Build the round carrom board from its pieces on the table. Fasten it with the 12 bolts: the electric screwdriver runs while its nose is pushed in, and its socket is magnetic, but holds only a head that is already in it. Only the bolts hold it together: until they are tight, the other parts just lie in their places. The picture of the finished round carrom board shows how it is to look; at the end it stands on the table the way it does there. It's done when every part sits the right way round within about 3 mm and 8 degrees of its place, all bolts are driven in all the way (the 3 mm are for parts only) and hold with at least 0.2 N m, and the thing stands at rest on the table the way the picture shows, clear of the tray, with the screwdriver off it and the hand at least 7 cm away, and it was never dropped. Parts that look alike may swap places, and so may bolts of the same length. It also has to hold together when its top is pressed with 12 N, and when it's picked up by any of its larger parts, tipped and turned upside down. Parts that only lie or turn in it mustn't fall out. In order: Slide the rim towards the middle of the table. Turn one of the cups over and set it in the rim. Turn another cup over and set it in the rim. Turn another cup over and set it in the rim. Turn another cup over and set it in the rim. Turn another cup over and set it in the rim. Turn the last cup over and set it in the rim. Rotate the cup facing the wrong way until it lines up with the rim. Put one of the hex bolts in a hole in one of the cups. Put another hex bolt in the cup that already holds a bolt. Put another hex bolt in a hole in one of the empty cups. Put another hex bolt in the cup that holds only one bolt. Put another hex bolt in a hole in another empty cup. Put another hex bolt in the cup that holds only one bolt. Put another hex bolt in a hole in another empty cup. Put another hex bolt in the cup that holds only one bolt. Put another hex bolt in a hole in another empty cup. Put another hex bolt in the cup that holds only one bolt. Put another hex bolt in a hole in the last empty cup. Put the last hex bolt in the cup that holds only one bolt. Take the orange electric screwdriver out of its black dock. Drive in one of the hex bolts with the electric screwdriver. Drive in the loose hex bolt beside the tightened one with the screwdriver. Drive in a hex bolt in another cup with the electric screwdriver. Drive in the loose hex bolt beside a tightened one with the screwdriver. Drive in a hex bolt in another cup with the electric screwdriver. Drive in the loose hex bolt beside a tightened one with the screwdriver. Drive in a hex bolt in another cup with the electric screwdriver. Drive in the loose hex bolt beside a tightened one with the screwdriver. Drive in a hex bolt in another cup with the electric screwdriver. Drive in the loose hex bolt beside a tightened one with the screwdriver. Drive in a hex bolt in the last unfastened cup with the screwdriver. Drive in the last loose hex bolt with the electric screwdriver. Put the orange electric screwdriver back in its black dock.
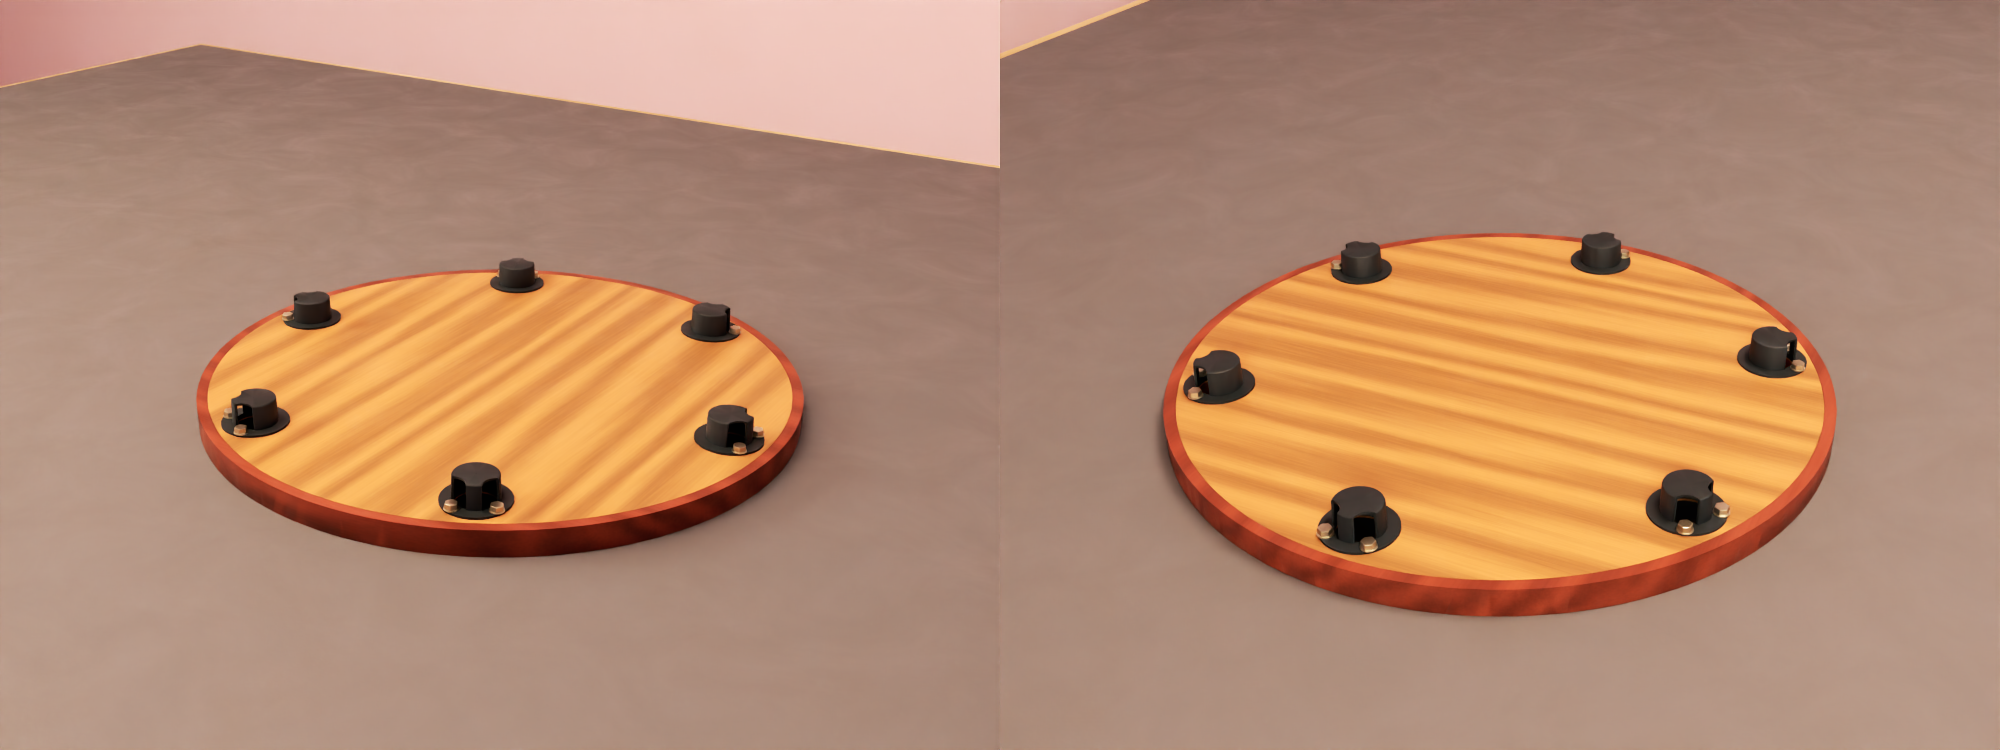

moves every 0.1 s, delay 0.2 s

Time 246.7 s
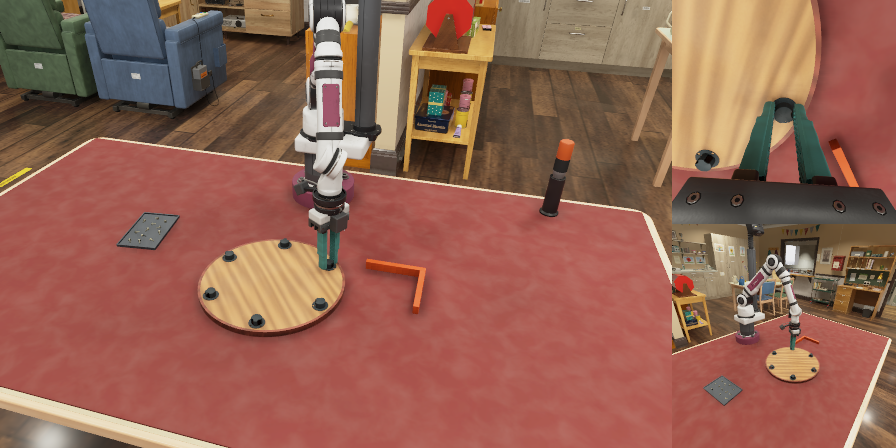C533 R500680482499600500574500567020

hold
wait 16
R500501500500500500515
R500501500500500500513
hold
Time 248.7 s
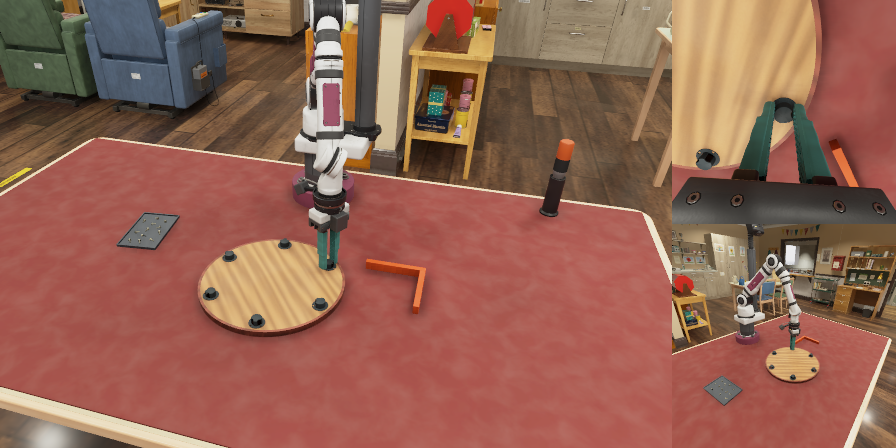C533 R500680482499600500574501567020

R500500500
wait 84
R500500500500500500496
hold
hold
